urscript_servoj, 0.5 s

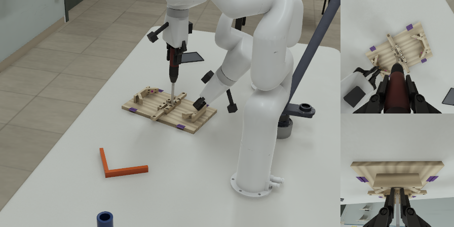R joints 35 7 36 142 -57 47 -47, 280 10 75, 53 -15 -83, 29 96 1, 11. L joints 12 3 36 114 -4 64 95, 392 -21 228, 3 2 -100, 70 -71 0, 34. Camera 65 1464 896, 19 -84 -51, -97 -24 4
servoj([0.6075, 0.1207, 0.6267, 2.4717, -0.9878, 0.8171, -0.8216]) # right
rq_move(224) # right
servoj([0.2138, 0.0573, 0.6277, 1.9873, -0.0763, 1.1088, 1.6507]) # left
rq_move(158) # left

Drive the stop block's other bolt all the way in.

servoj([0.6067, 0.1365, 0.6208, 2.4804, -1.0094, 0.8067, -0.8018]) # right
rq_move(223) # right
servoj([0.2155, 0.0602, 0.6275, 2.0105, -0.0793, 1.0868, 1.6546]) # left
rq_move(255) # left
